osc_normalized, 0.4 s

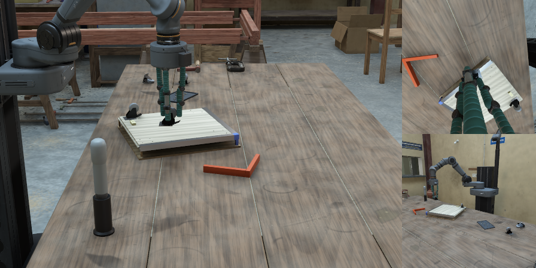R 511 -315 149, 0 1 -100, -95 -31 0, 37. Base. Camera 579 -1936 649, 1 94 -33, 100 -1 -1

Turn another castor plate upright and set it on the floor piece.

[-0.244, 0.249, -0.039, 0.002, -0.004, 0.392, 0.54, 0.000, 0.000, 0.000]
